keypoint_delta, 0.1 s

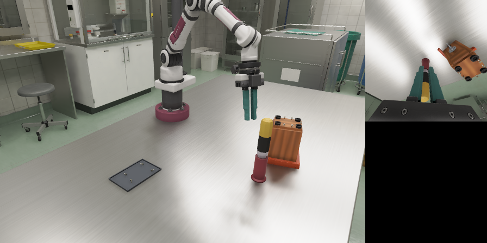R 220 345 769, 7 97 -23, 96 0 29, 13. Camera 530, 0 43 90, 100 0 0

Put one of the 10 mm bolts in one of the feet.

R450512486496502505496502506
